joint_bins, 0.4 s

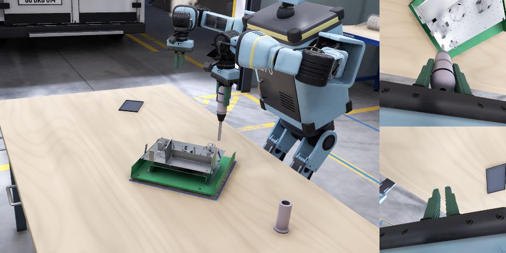R joints 121 72 -91 127 -83 94 2, 381 -326 1031, 1 1 -100, 79 -61 0, 12. L joints 120 40 -89 110 100 -94 71, 447 165 1046, -2 -1 -100, 2 -100 1, 36. Torso joints 450. Base. Camera 1226 1378 1546, -44 -81 -39, -89 45 6

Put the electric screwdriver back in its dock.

129 128 128 128 128 128 128 27 135 170 131 132 133 115 91 0 127 128 128 128
